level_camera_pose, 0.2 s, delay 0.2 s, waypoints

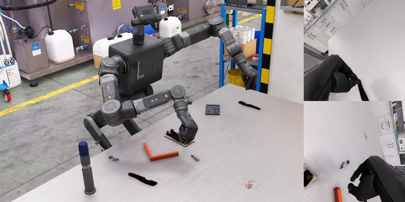R 96 901 1423, -36 89 -28, 77 11 -63, 0, tips 16 34 123, 17 53 123, 6 44 73, -10 40 65, -22 39 58. L 469 841 1835, 0 100 0, -71 0 70, 0, tips 7 -49 122, 18 -43 123, 6 -44 74, -10 -41 66, -21 -39 60. Base. Camera 973, -2 44 90, 100 5 0
R524725606464589472577511437000t500500500i500500500m500500500r500500500l500500500 L617710709500600500429500570000t500500500i500500500m500500500r500500500l500500500 B500500500

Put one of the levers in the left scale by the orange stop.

R523727607474593473586510449000t503525489i504477488m500500497r500500497l501500498 Lt508506502i499493503r500500499 B500501500
